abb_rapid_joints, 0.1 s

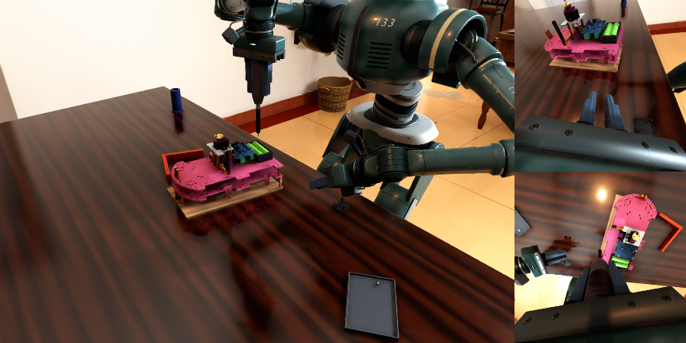R joints 103 16 -83 85 -78 101 51, 460 -21 317, 1 1 -100, 34 -94 0, 31. L joints 34 64 -58 116 -77 38 -77, 394 130 100, 19 -80 -57, -94 2 -33, 16. Torso joints 376. Base. Camera 1024 696 634, -53 -68 -51, -79 62 0
T_ROB_R: MoveAbsJ [103.1,15.8,-83.2,84.9,-78.3,100.8,50.9], vmax, fine, tool0;
T_ROB_R: g_MoveTo 31.4;
T_ROB_L: MoveAbsJ [33.6,64.2,-57.9,116.0,-77.0,37.5,-77.1], vmax, fine, tool0;
T_ROB_L: g_MoveTo 16.2;
Set_torso [376.1];
Set_base [0.0,0.0,0.0];

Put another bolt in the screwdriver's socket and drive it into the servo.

T_ROB_R: MoveAbsJ [102.8,23.0,-83.1,86.8,-78.8,102.1,45.6], vmax, fine, tool0;
T_ROB_R: g_MoveTo 0.2;
T_ROB_L: MoveAbsJ [40.8,63.3,-61.4,118.1,-86.3,48.9,-78.3], vmax, fine, tool0;
